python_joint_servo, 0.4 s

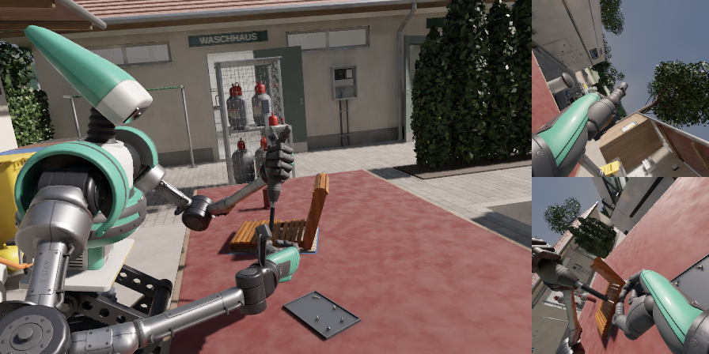R joints 5 60 -10 114 138 -38 15, 454 -140 138, -17 98 2, 96 17 -22, 0, tips 17 36 106, 18 58 108, 6 44 70, -10 40 62, -22 40 56. L joints 49 9 -34 96 127 -48 28, 451 -123 356, -65 -65 39, -74 66 -14, 0, tips 66 -95 79, 21 -45 79, 5 -43 78, -11 -36 74, -28 -42 75. Torso joints 177. Base. Camera 361 -936 481, 11 97 -22, 99 -14 -9
right.servo_j([0.083, 1.045, -0.173, 1.998, 2.407, -0.662, 0.269])
right.gripper.move(0.000)
right.move_thumb(0.017, 0.036, 0.106)
right.move_index(0.018, 0.058, 0.108)
right.move_middle(0.006, 0.044, 0.070)
right.move_ring(-0.010, 0.040, 0.062)
right.move_little(-0.022, 0.040, 0.056)
left.servo_j([0.859, 0.163, -0.600, 1.672, 2.208, -0.832, 0.488])
left.gripper.move(0.000)
left.move_thumb(0.066, -0.095, 0.079)
left.move_index(0.021, -0.045, 0.079)
left.move_middle(0.005, -0.043, 0.078)
left.move_ring(-0.011, -0.036, 0.074)
left.move_little(-0.028, -0.042, 0.075)
torso.move(0.177)
base.move(0.000, 0.000, 0.000)

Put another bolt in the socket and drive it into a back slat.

right.servo_j([0.443, 1.216, -0.467, 2.133, 2.040, -0.446, 0.570])
right.move_middle(0.006, 0.044, 0.072)
right.move_ring(-0.010, 0.041, 0.065)
right.move_little(-0.022, 0.040, 0.058)
left.servo_j([0.776, 0.372, -0.516, 1.857, 2.165, -0.731, 0.556])
left.move_thumb(0.065, -0.096, 0.079)
left.move_index(0.022, -0.045, 0.075)
left.move_middle(0.005, -0.043, 0.075)
left.move_ring(-0.011, -0.037, 0.070)
left.move_little(-0.029, -0.042, 0.074)
